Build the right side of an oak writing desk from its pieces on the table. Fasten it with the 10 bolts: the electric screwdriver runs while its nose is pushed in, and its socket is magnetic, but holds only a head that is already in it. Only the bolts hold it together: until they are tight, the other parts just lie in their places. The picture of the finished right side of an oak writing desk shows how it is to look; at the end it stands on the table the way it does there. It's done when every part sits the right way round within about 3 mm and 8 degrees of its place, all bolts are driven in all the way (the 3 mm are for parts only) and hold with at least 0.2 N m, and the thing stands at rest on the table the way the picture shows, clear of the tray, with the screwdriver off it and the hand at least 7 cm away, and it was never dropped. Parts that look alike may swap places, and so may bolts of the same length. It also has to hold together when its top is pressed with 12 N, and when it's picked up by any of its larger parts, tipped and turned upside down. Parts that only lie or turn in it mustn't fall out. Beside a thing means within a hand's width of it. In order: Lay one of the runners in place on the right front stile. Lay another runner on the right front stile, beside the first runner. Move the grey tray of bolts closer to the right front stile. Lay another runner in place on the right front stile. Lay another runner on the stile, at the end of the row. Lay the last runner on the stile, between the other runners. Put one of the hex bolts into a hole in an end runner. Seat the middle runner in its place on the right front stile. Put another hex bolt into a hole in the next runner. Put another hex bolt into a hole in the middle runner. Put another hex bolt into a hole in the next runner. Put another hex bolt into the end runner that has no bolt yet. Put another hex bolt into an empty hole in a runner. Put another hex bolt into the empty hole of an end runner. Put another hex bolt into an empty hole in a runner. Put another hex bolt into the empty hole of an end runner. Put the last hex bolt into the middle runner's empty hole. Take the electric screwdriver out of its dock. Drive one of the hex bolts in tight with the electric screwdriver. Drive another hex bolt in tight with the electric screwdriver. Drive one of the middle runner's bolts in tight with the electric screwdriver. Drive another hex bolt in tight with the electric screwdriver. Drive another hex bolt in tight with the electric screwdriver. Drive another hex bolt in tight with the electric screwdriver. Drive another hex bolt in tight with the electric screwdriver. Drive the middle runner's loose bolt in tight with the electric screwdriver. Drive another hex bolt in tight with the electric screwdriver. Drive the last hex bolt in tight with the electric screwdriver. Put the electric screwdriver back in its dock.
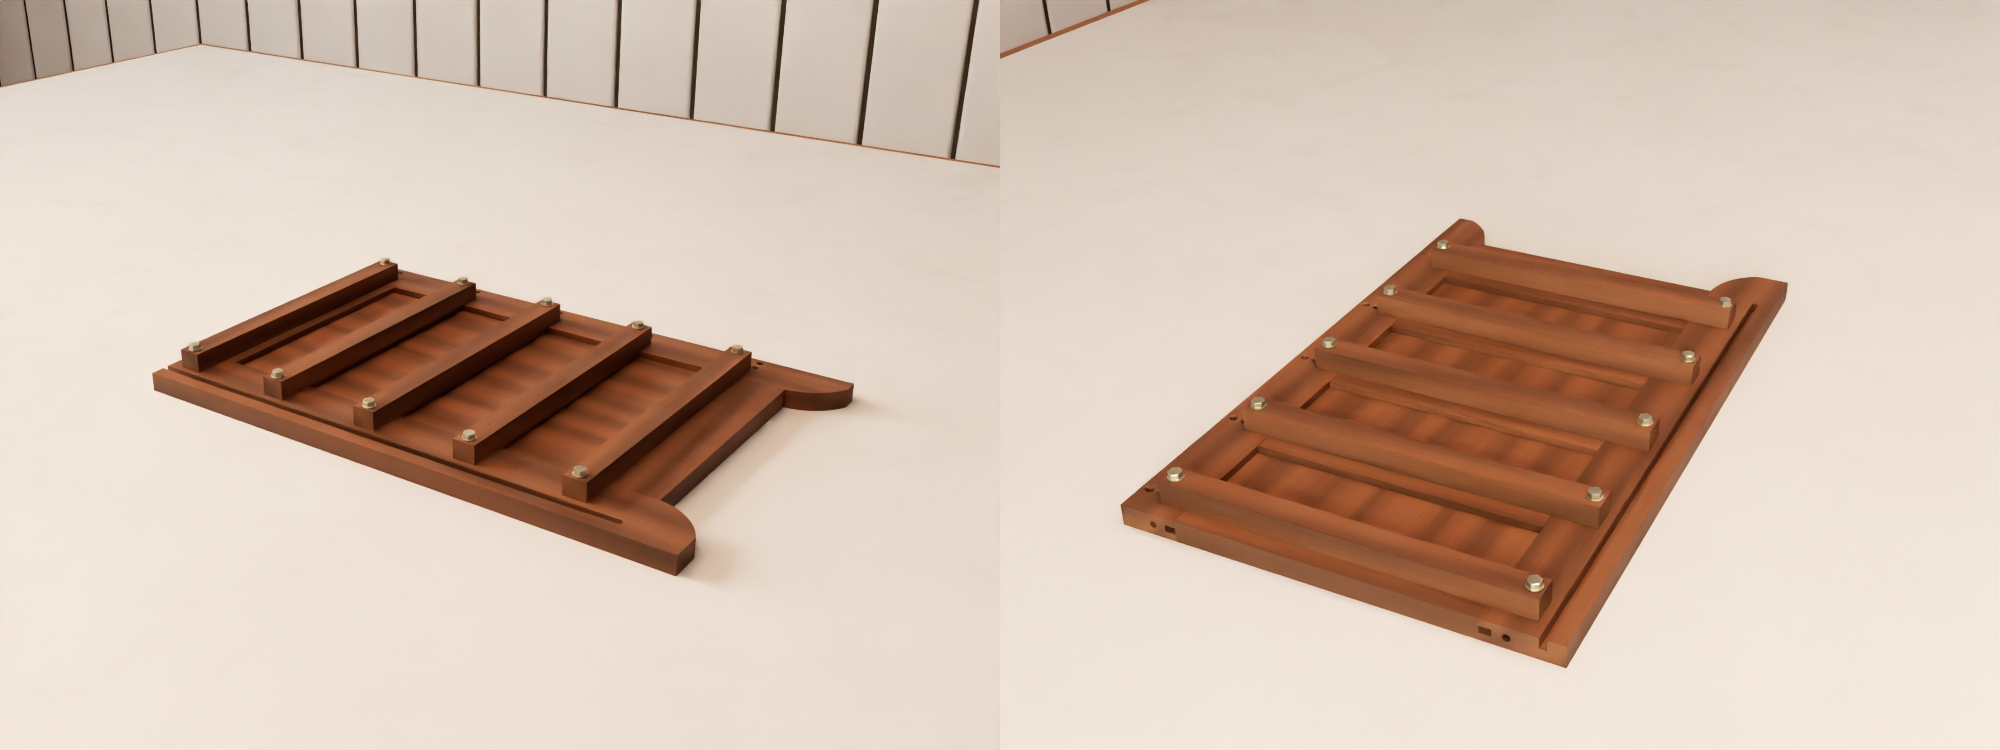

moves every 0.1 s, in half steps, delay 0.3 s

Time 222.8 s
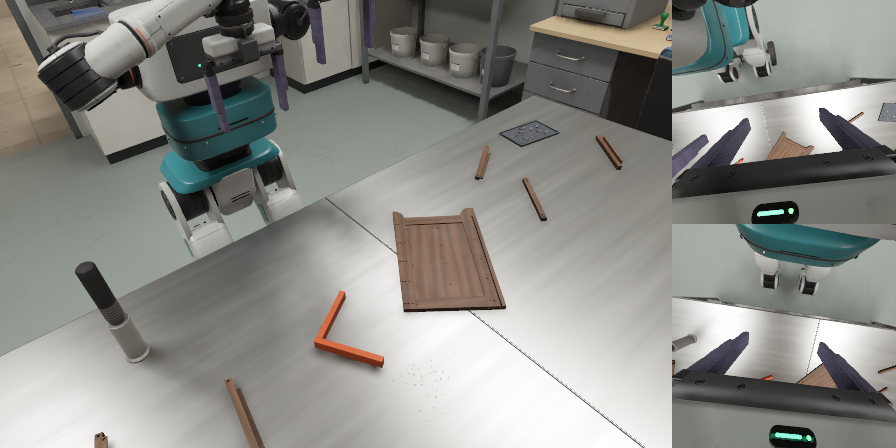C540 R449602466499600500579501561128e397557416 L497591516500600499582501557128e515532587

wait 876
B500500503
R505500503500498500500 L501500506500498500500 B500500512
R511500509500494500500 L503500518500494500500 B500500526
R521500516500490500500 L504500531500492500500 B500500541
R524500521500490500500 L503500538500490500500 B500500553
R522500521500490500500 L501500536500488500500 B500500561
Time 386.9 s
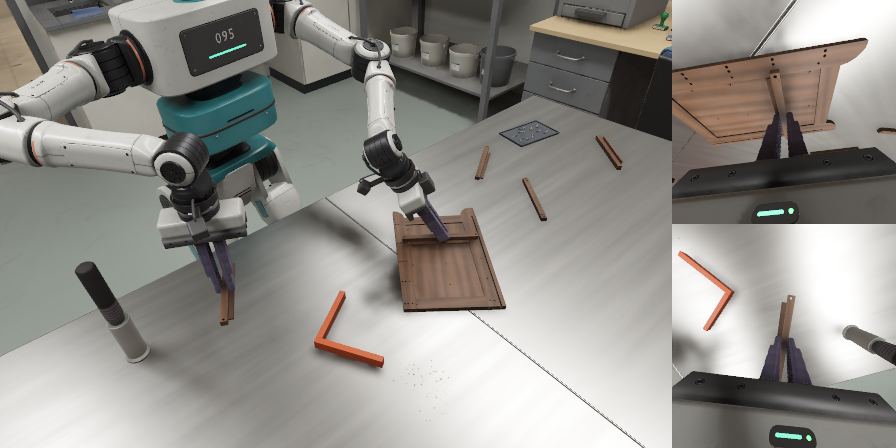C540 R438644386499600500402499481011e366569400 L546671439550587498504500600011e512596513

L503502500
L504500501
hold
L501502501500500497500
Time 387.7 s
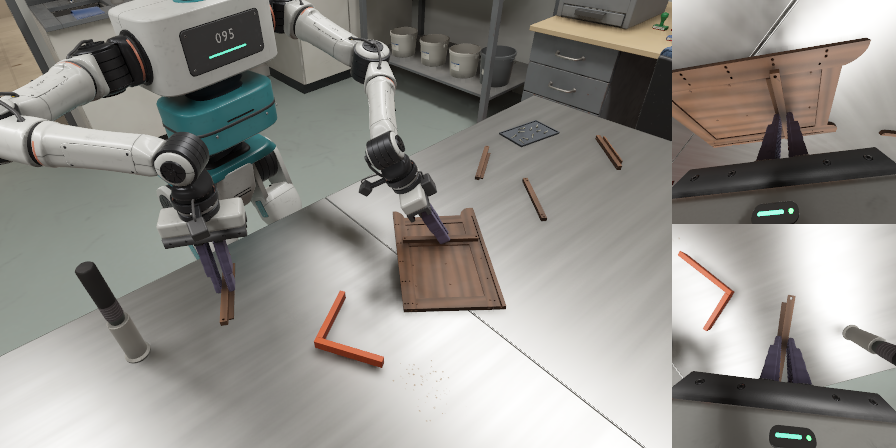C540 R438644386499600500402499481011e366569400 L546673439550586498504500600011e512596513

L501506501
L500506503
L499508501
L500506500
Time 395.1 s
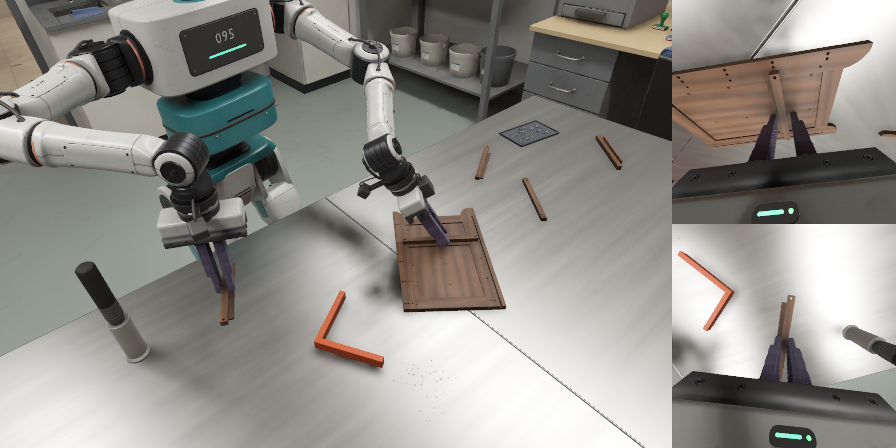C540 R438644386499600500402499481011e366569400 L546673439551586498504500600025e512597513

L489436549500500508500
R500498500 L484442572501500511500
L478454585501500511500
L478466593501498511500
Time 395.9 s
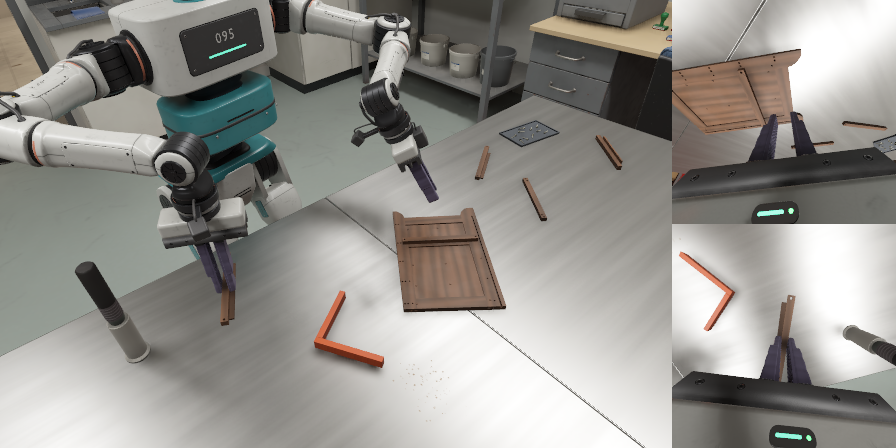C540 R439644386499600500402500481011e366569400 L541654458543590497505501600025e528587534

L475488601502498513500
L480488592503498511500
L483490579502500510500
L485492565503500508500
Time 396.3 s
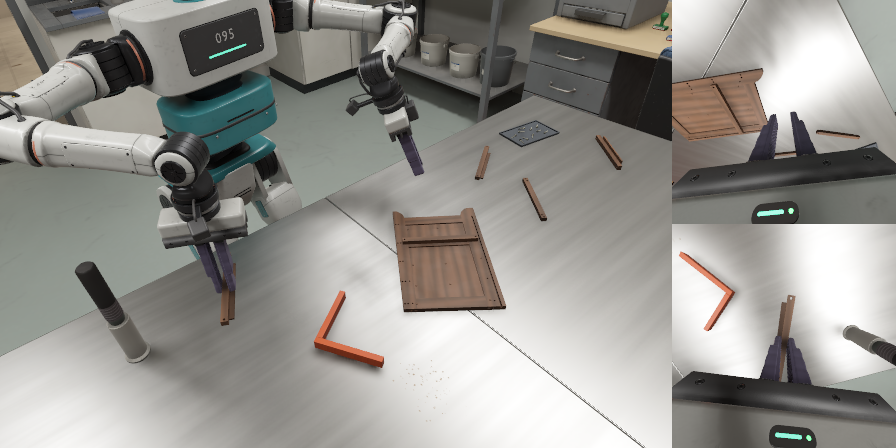C540 R439644386499600500402500481011e366569400 L535649482534594497505501600025e534585559

L487494550502500507500
L492498527
hold
L500500500501498501500
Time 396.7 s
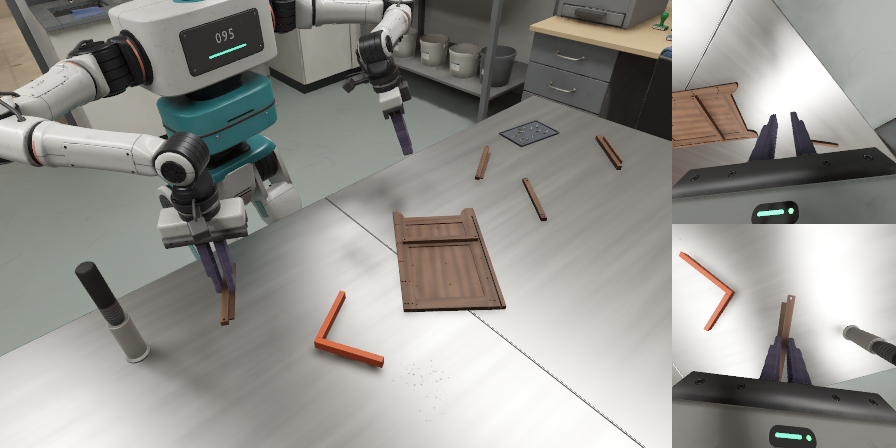C540 R439644386499600500402499481011e366569400 L532647497528596498505501600025e534584571

hold
hold
hold
hold
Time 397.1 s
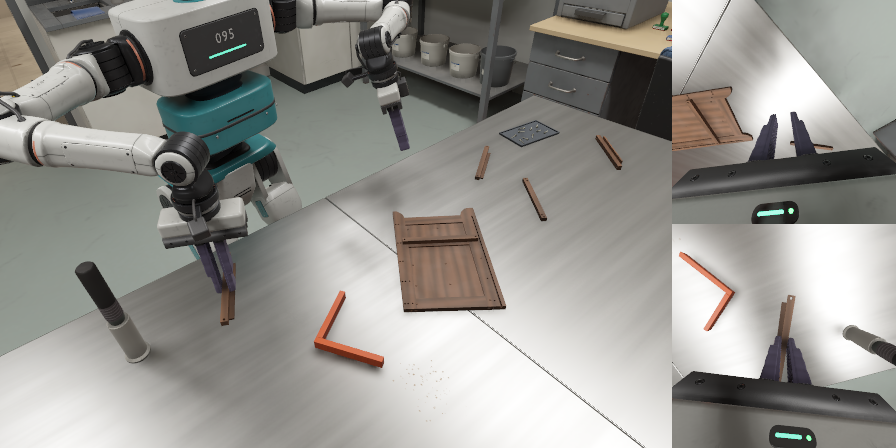C540 R439644386499600500402499481011e366569400 L531647501526596498504501600025e533584574

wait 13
B500500502
R507500501 L502500504 B500500507
R516500503500496500500 L504500514500498500500 B500500514
R523500507500494500500 L504500522500494500500 B500500521
R529500510500494500500 L504500525500494500500 B500500529
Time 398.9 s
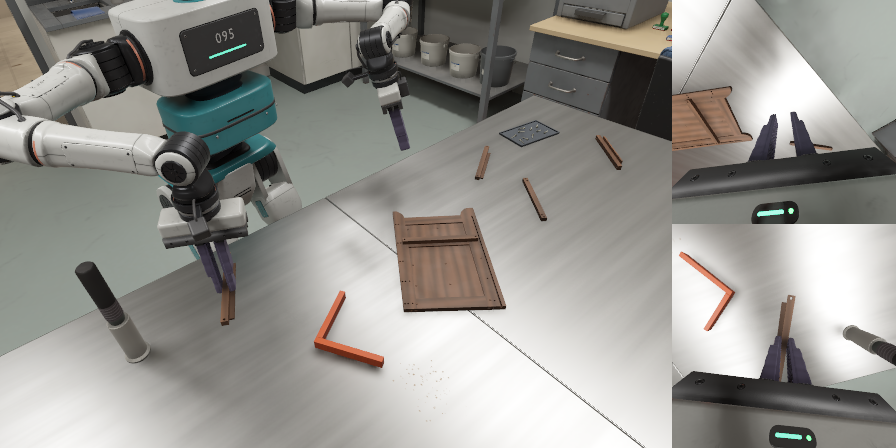C540 R439644386499600500402499481011e366569399 L531647501526596499504500600025e533583574

R531500508500494500500 L505500527500494500500 B500500536
R532498510499494499500 L504500530500494500500 B500500542
R529498511499494499500 L502500528500494500500 B500500548
R526500512500494500500 L501500526500494500500 B500500554
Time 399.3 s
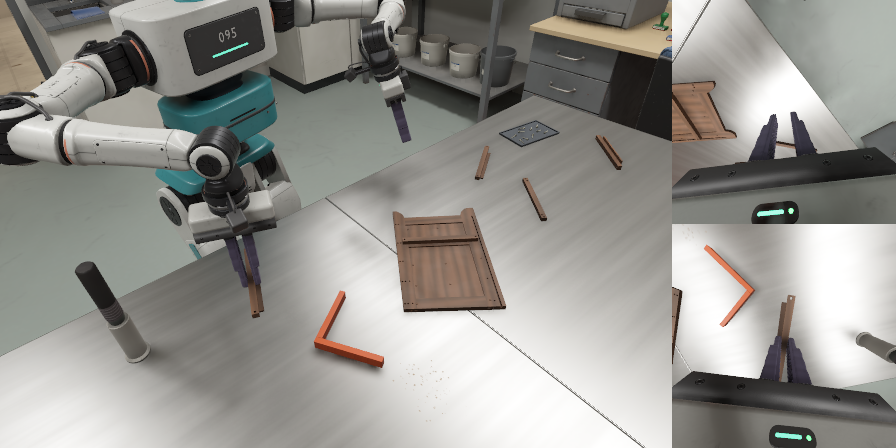C540 R452644390499600500404500471011e379569397 L533647513527596501494500600025e529583586

R524500514500494500500 L499500524500494500500 B500500560
R523500515499496498500 L498502524501494502500 B500500565
R520500513499496498500 L497500521501496502500 B500500569
R516500511500496500500 L497500518500496500500 B500500572
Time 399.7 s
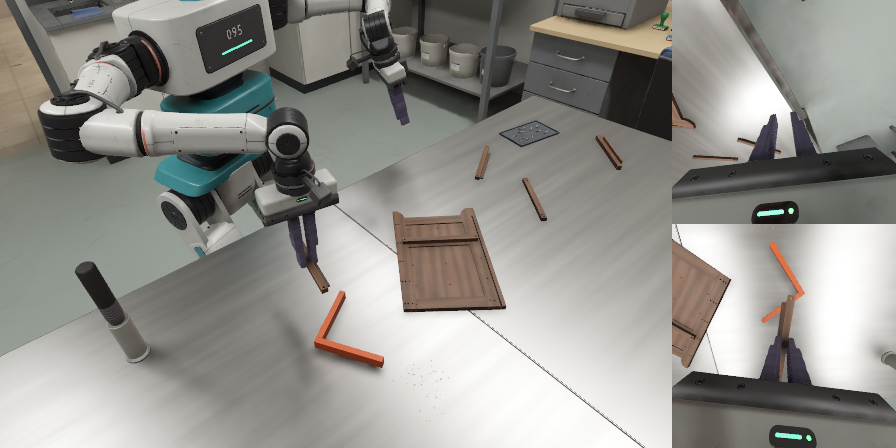C540 R478644401499600500412500453011e405569396 L534647538526596506475501597025e517583609

R513500511500496500500 L495500516 B500500575
R512500512 L495500513500498500500 B500500578
R511500511499498498500 L493500511500496500500 B500500581
R507500508 L495500510 B500500582
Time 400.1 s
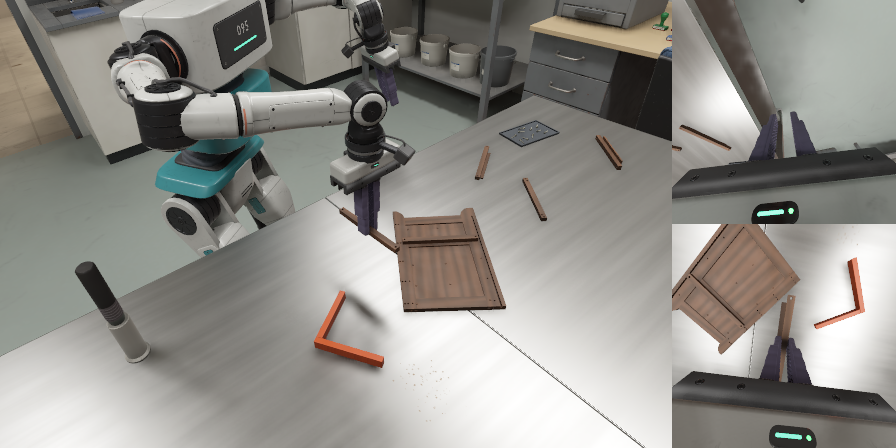C540 R511644426499600500428500431011e445569404 L526647573523596513449501586025e488582640

R504498507500498500500 L496500507 B500500582
R503498504500498500500 B500500581
R500500500 B500500580
B500500579
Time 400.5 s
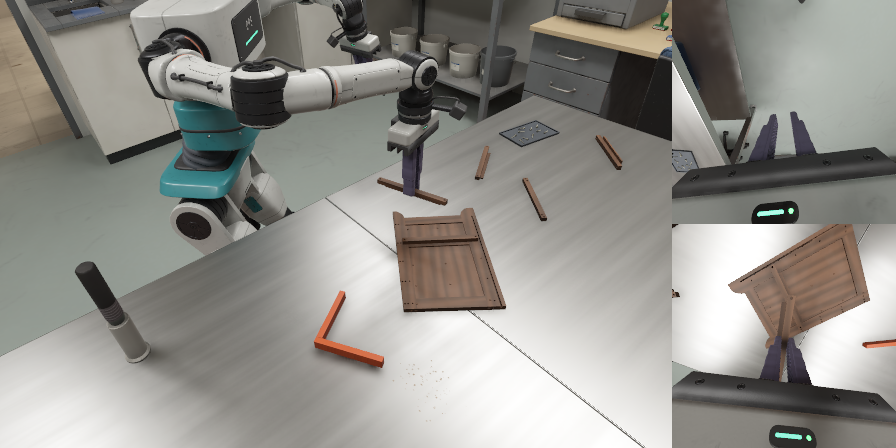C540 R535644458500600500449500414011e477569419 L510647604519596518428501569025e455582658

R498500496 L502500498 B500500578
R499500492500502500500 L504500496 B500500575
R497500490 L509500495502502500500 B500500571
R497500485500502500500 L512500492 B500500566
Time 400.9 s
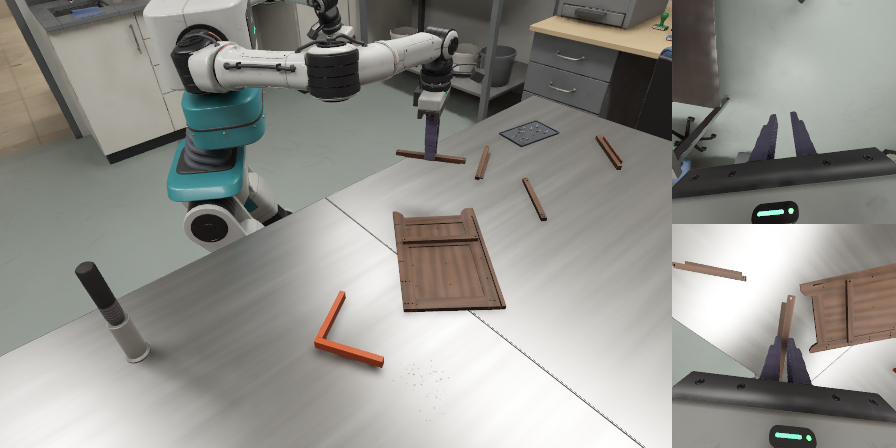C540 R547644488500600499469499405011e496569435 L491647624515596522415501552025e430582665

R498498483501504498500 L513500491500504500500 B500500562
R500498481 L515500492 B500500557
R499500478500504500500 L516500491500504500500 B500500552
R499502476499506502500 L519500491500506500500 B500500546
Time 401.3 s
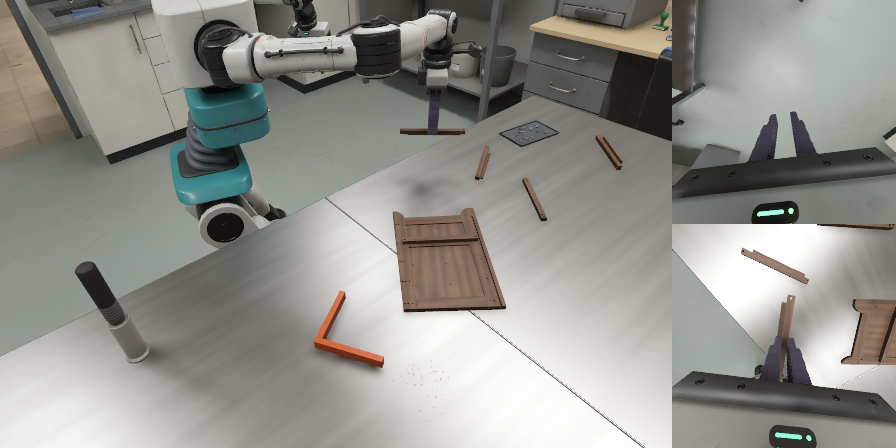C540 R552644521500600499492499400011e517569459 L467647641509596526405500531025e396582666

R501500474500506500500 L520500490500506500500 B500500539
R501500471500506500500 L522500491500504500500 B500500532
R501500469502506501500 L525498491500506500500 B500500526
R502500469502506501500 L527500490500506500500 B500500519
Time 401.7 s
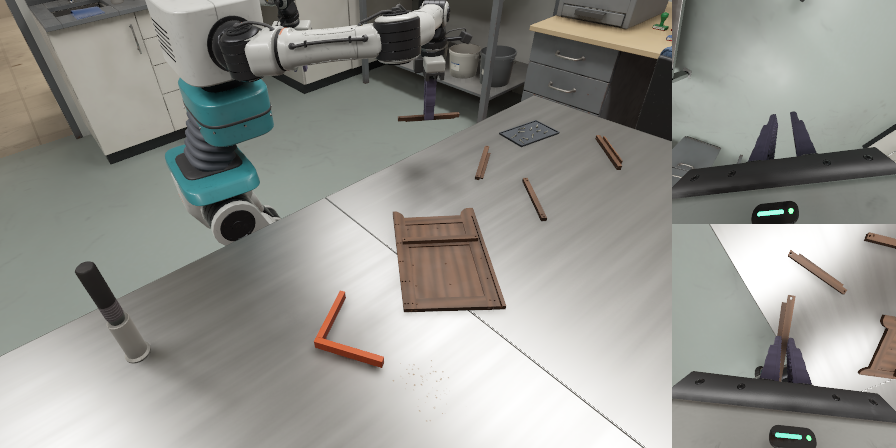C540 R552644539500600499503499400011e525569471 L453647648506596526402501520025e381583663

R502500469500506500500 L525500489500506500500 B500500511
R504500467499506502500 L526500488500506500500 B501500504
R503500469499506502500 L527500491500506500500 B506500500
R502500478 L520500494500506500500 B514500499
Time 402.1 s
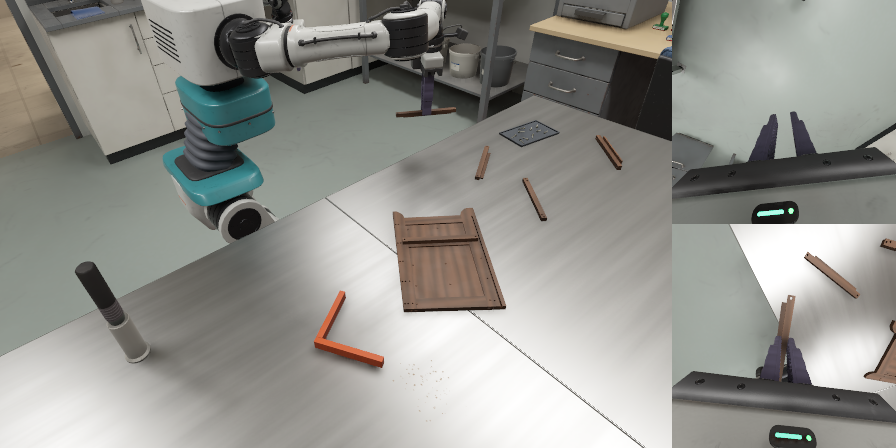C540 R552644543500600500506500400011e528569472 L450647649505596526401500517025e378584662

R503502488498502499500 L514500497 B525500499
B534500500
B543500500
B550500499
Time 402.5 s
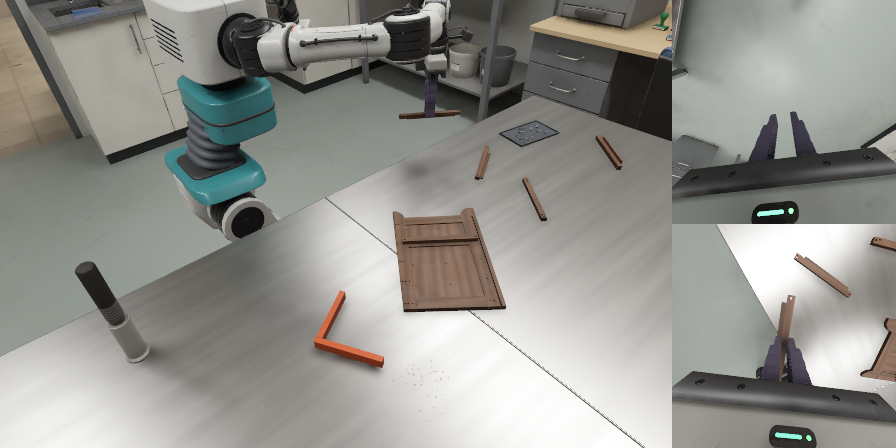C540 R555644540500600500503500400011e531570471 L458647649506596526402500521025e388584665

R501500498 B556500499
B560500499
B564500499
B566500499
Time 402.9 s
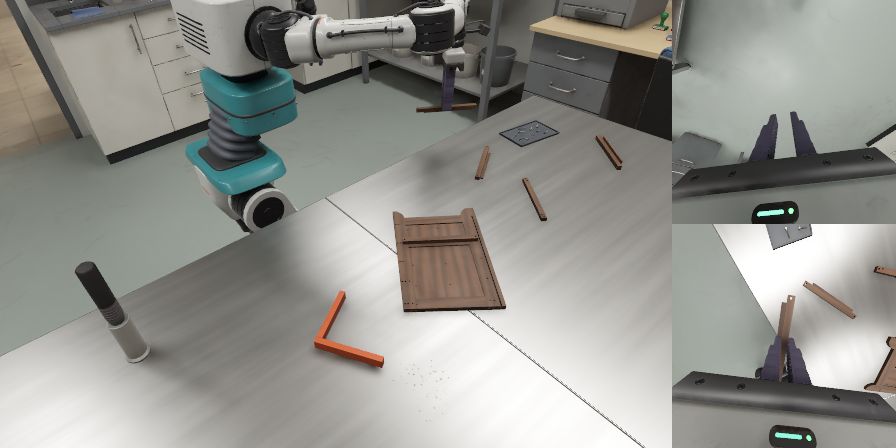C540 R569644549500600499502499400011e543570480 L472647659506596526402501521025e400584674

B567500499
B566500499
B563500499
R499500502 B559500500
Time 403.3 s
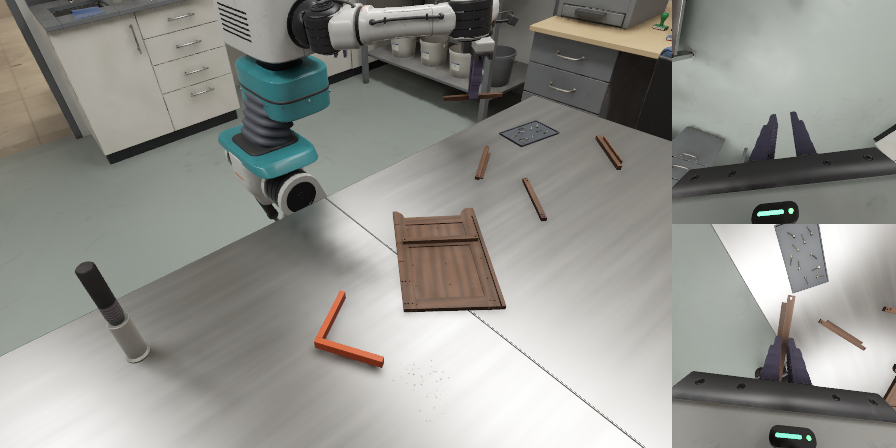C540 R595644567500600499502499400011e572570500 L498647678506596526402500522025e430584695

L498500499 B554500500
B548500499
R499500497 L501500498 B541500499
B533500499
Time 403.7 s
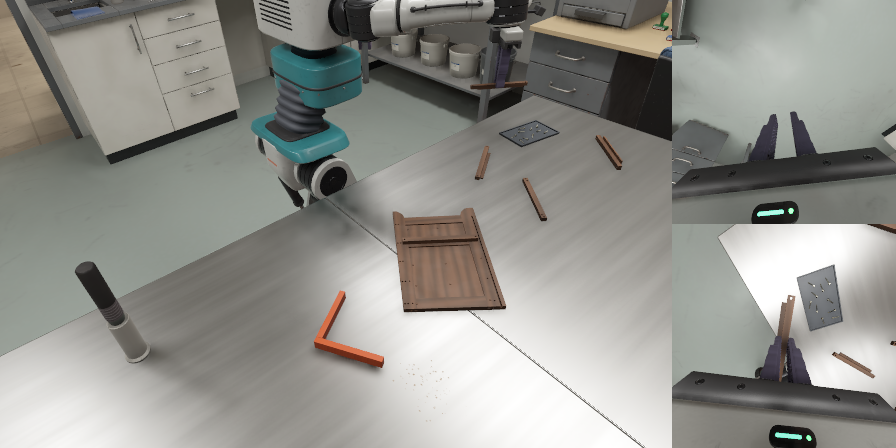C540 R618644583500600499502499400011e594570516 L521647694506596526402500522025e451584711

R500500500 L497498501 B523500500
B513500500
hold
R498498496 L502498497 B500500496
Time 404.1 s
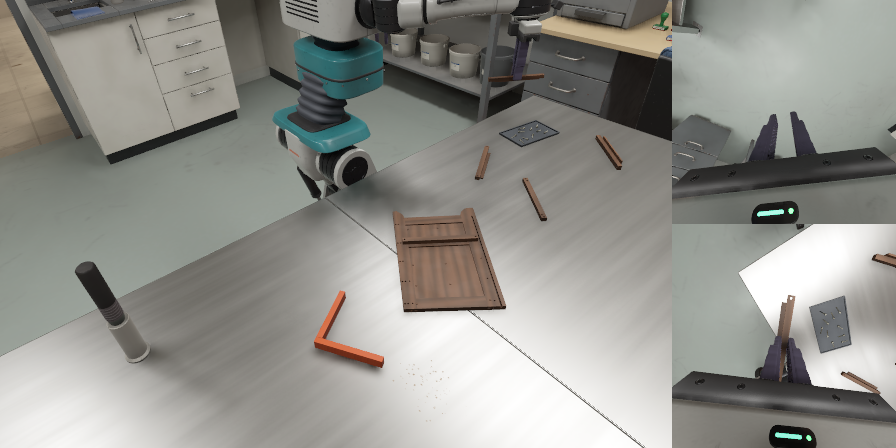C540 R632644593500600499501499400011e606570524 L535647704506597525402500522025e464584720

R500498488503502499500 L508500495500502500500 B499500490
R501500479502504501500 L516500493500504500500 B500500483
R501500475500506500500 L521500489500506500500 B501500477
R499500474500506500500e493494480 L522500490502506501500 B501500472
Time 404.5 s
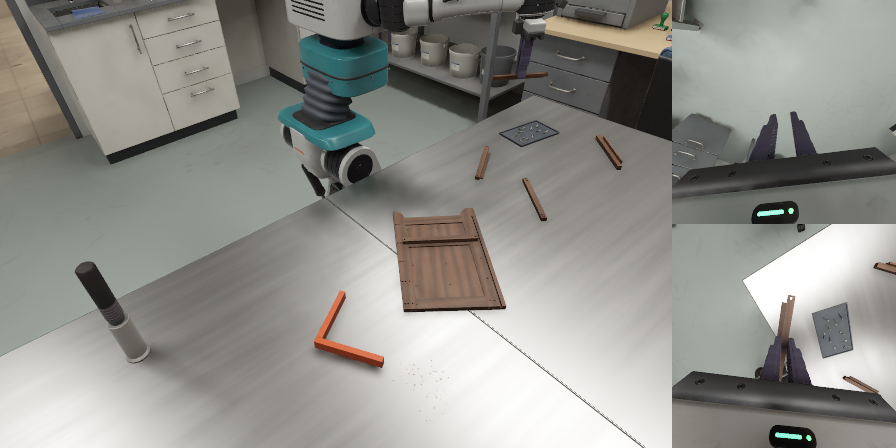C540 R633644592500600499501499400011e605570522 L538647704507596525403501523025e467584721

R498500474499506502500 L521500491502504501500 B501500466
R498500474 L520500488500504500500 B500500460
R497502474500504500500 L520502487498506499500 B500500455
R496500474500506500500 L519498487501506498500 B500500450
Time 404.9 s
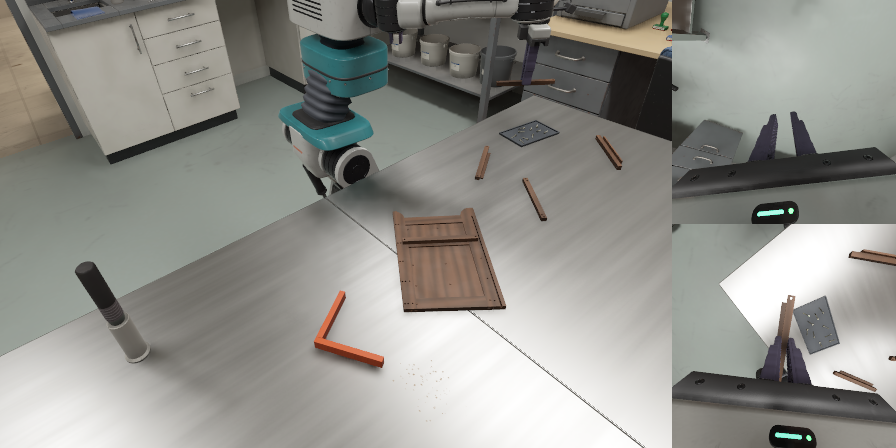C540 R633644576500600500489500401011e597569508 L551647698509596525406500534025e484584721

R496498477500506500500 L516498487501504498500 B500500445
R495500477500504500500 L515500486500504500500 B500500441
R494500479500504500500 L514500488500504500500 B500500436
R492500482500504500500 L512500486500504500500 B500500432
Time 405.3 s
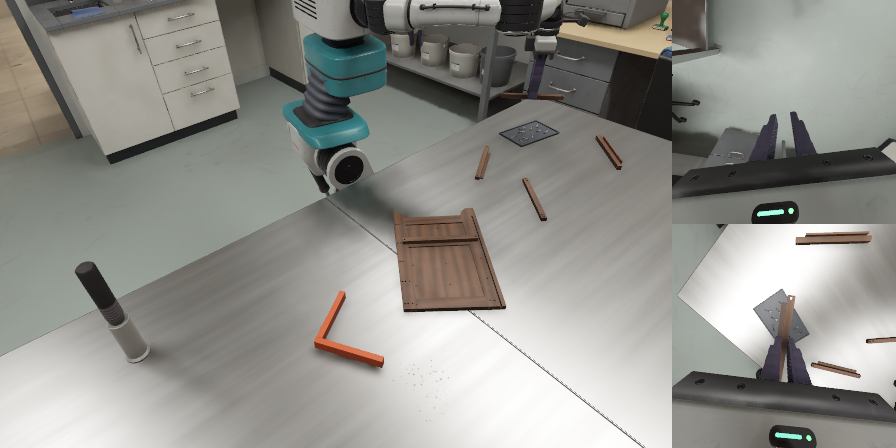C540 R629644553500600499473499404011e586570493 L568647686513596523413500549025e502584719

R491498482500504500500 L511500486500504500500 B500500429
R492498485 L510498487500504500500 B500500426
R493500487500502500500 L507498491 B500500423
R492500490 L504500490500502498500 B500500421
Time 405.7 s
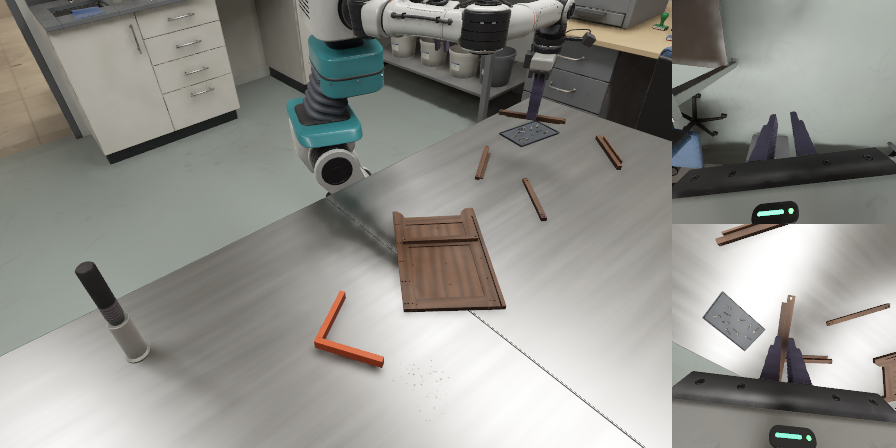C540 R615644517500600500449500414011e554570467 L590647662518596519428500569025e538585708

R492500490498502502500 L504500490500504498500 B500500420
R493500493498502502500 L503500492 B500500418
R495500495500502500500 L503500495 B500500417
R495500497 L501500496 B500500417
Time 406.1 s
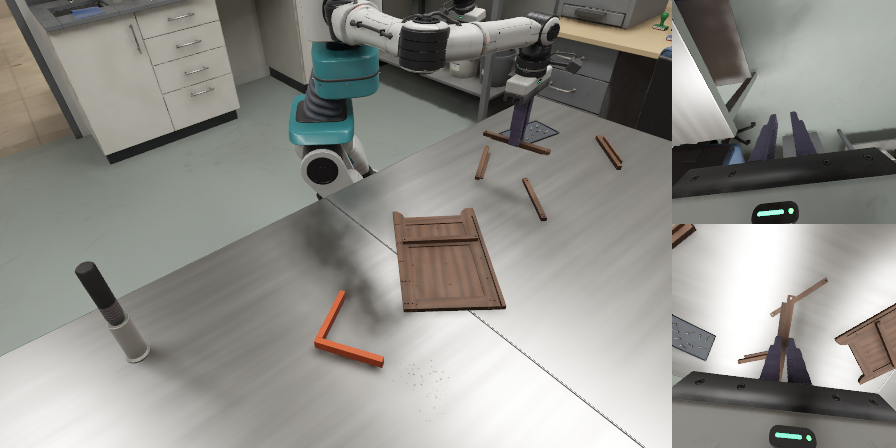C540 R593644486500600500429500430011e521570453 L606647632523596514448500586025e567585690

B500500417
B500500418
B500500419
R501500502 L499500503 B500500420
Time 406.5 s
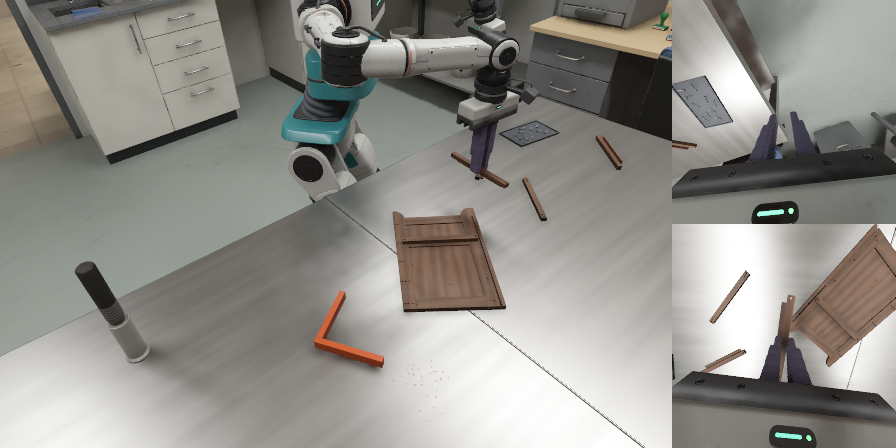C540 R566644464500600500414500448011e493570449 L614647603525596508470500595025e586585672

R504500502 L500500504 B500500421
R507500503 L502500506 B500500424
R510500503500498500500 L501500507500498500500 B500500427
R513500502 L501500510 B500500430
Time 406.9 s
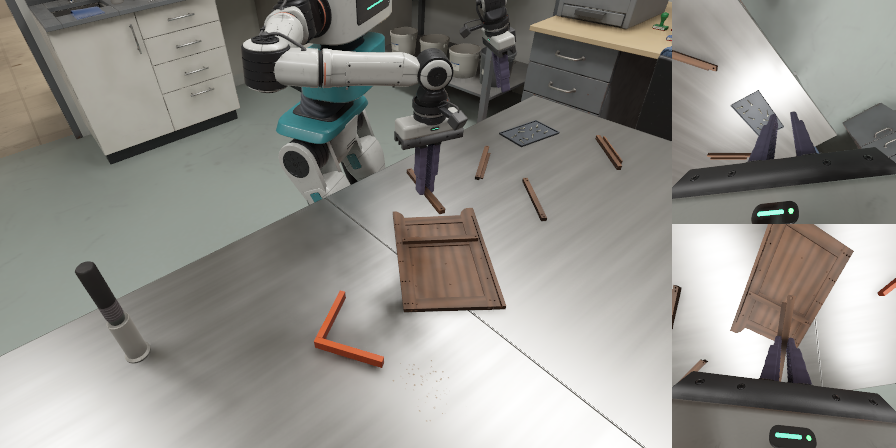C540 R529644447500600500403500475011e450570454 L613647567527596501498500600025e607585638

R513500501500498500500 L503500511500498500500 B500500434
R514500502500496500500 L505500512500496500500 B500500438
R517500501 L506500515 B500500442
R519500501499496502500 L508500516500496500500 B500500447
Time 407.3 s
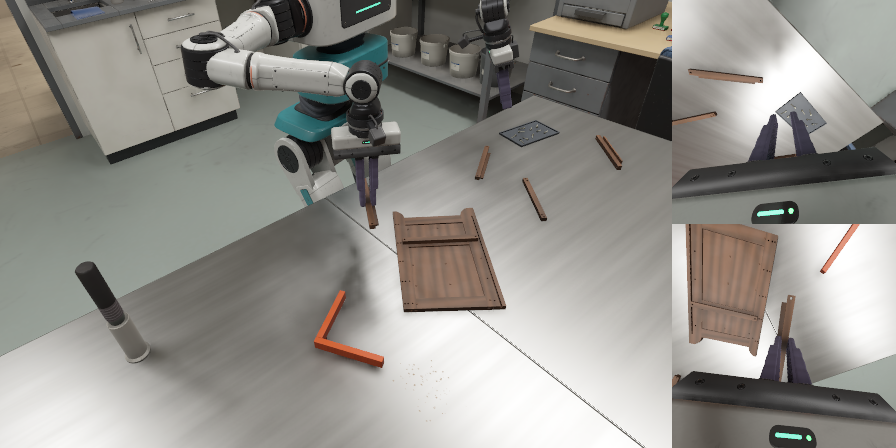C540 R502644441500600500400500493011e430570461 L607647544526596496516500599025e614585618

R520500499499496502500 L509500516 B500500452
R522500499500496500500 L508500517500496500500 B500500457
R522500498500496500500 L509500517500496500500 B500500462
R522498498500496500500 L511500517500496500500 B500500468
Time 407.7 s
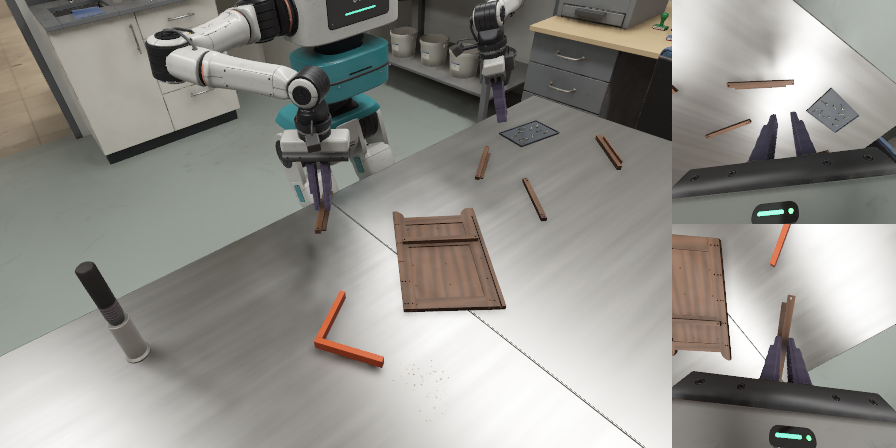C540 R479644441499600500400500509011e411570472 L599647526525596492531500595025e618584597

R526498497500494500500 L513500520499494502500 B500500474
R528500497500494500500 L513500519499494502500 B500500479
R528500497500496500500 L513500519500494500500 B500500485
R526500496500496500500 L513500521 B500500492
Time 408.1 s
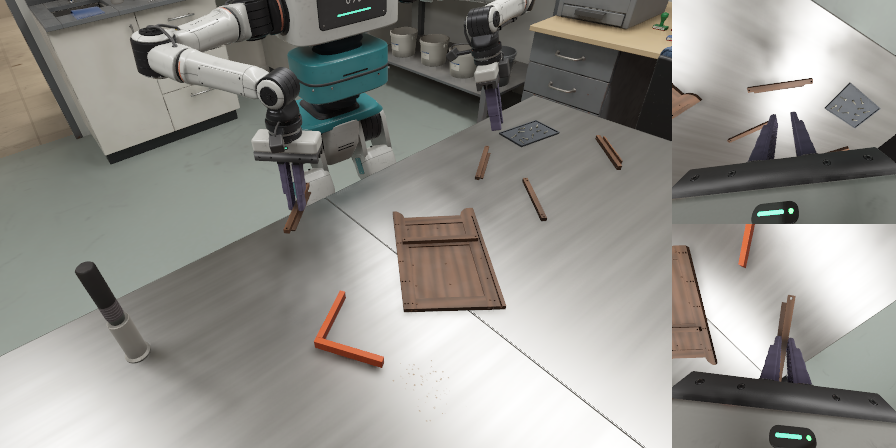C540 R465644442499600500402499518011e401570480 L593647516524596489540500592025e620584584

R528500494500494500500 L512500522500496500500
R528498496500494500500e523492490 L511500520500494500500
R518500499 L510500513
R510498497498498499500 L506500507
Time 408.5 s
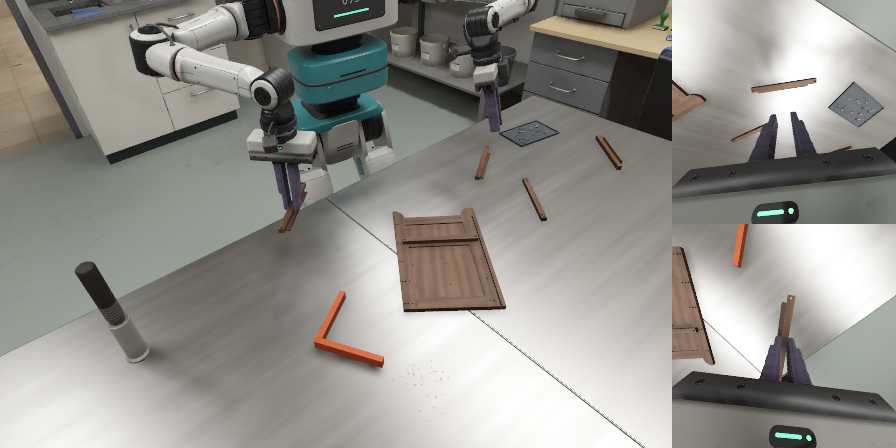C540 R465644442499600500402499518011e402570481 L593647516524596489541500591025e621584584

L501498503500498500500
hold
R499502502
hold
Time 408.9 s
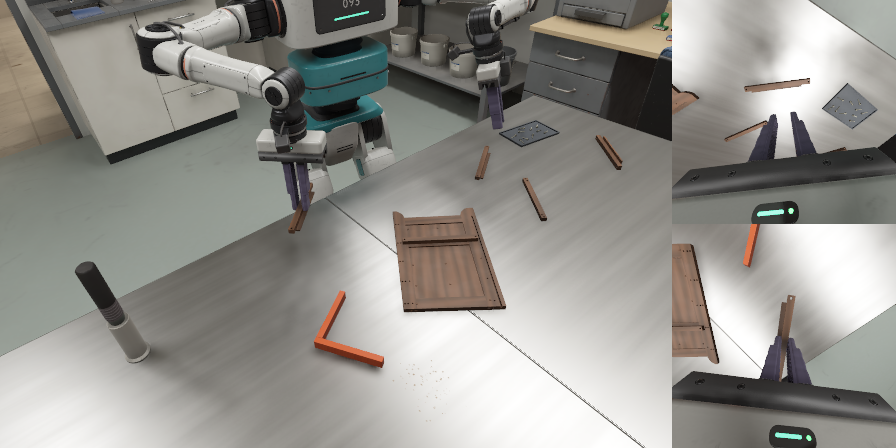C540 R469644442499600500401499515011e406569479 L595647519524596489538501592025e622585587

hold
hold
hold
hold
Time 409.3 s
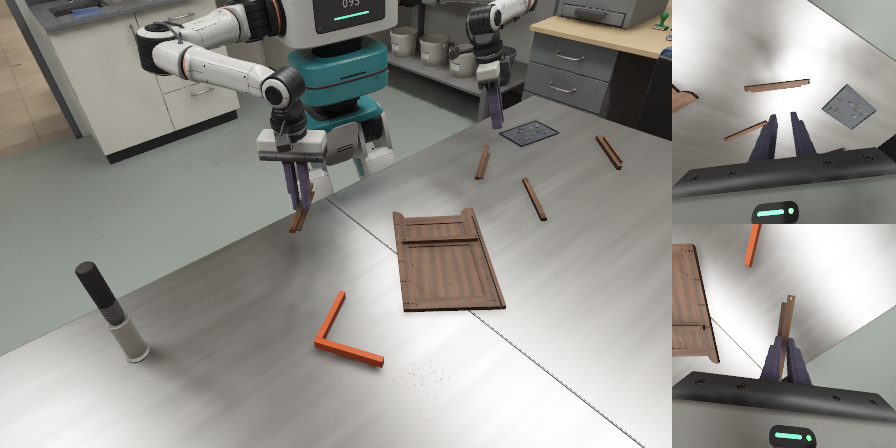C540 R469644442499600500401500515011e405569479 L595647519524596490537500593025e622585587

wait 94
R510500502501502498500
R530502506502506496500
R546502508505512493500
R555504509510520487500
R557504508514526482500
R557504508516528483500
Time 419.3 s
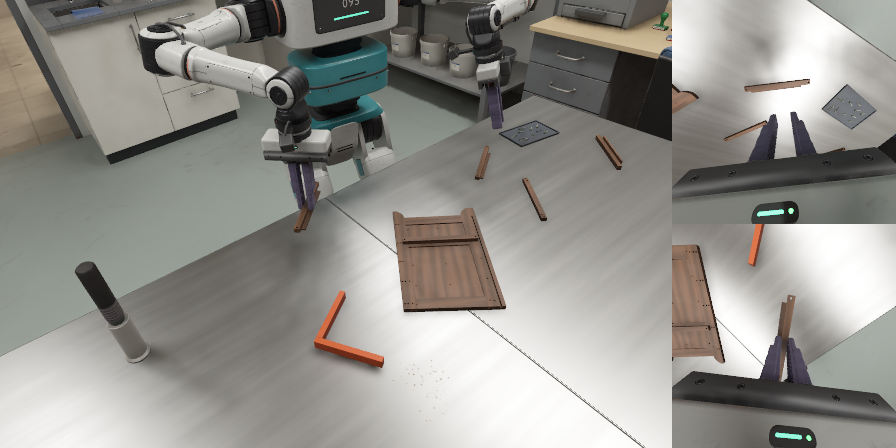C540 R475644443502600501402502520011e409569478 L595647519524596490537500593025e622585587

R559504509516528483500
R561504510515528484500
R563504510516530487500
R565504511517530490500
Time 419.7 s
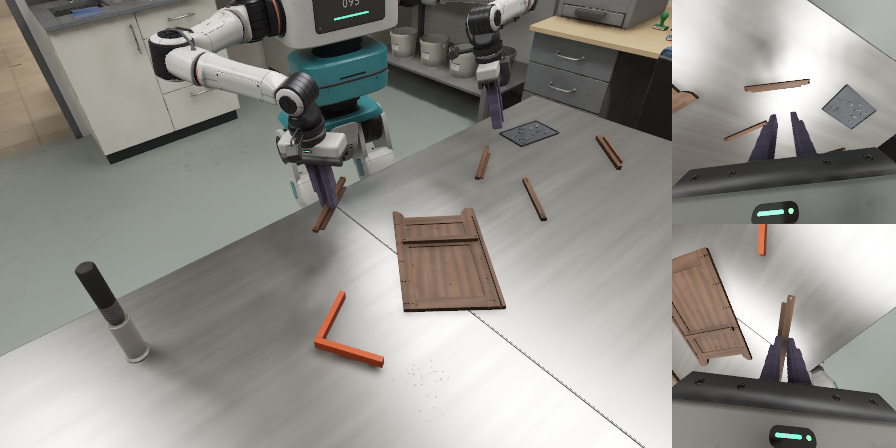C540 R488645445516598511409511541011e413572476 L595647519524596490537500593025e622585587

R566504512516532493500
R569506511515532495500
R571506511513532499500
R571506511512534503500e555496492
